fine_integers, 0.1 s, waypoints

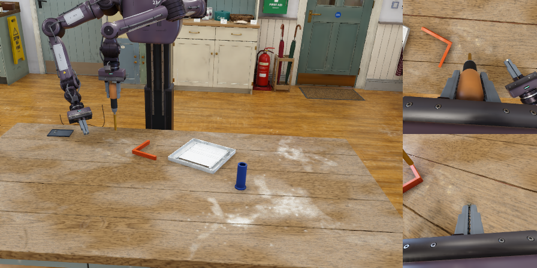R 421 -274 78, 63 48 -62, 55 -83 -8, 2. L 453 -118 285, 0 0 -100, 0 -100 0, 35. Base. Camera 2054 354 862, -91 -4 -42, -6 100 4
42059,-27416,7848,-24728,-6970,-11621,181,45298,-11809,28477,31366,23,-12,3460,0,0,0

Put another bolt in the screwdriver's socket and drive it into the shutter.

41450,-19973,7736,-20871,-7810,-14956,0,45297,-11832,28561,31397,20,-4,2480,21,21,2
